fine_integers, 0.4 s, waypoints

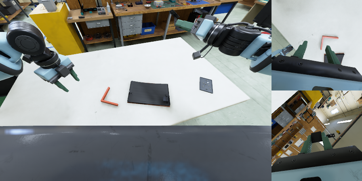R 605 -196 1199, 75 65 -5, -56 68 48, 31. L 419 307 1025, 0 0 -100, 92 -40 0, 60. Base. Head 0 56. Camera 151 0 1365, 56 0 -83, 0 -100 0
60538,-19581,119919,-1811,16915,9266,3101,41865,30737,102474,26239,17223,-51,5964,0,0,0,-15,9779

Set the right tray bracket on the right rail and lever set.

63041,-22664,115478,1435,19795,5568,2104,41840,30739,102484,26239,17224,-56,5964,-1,1,0,-12,9778
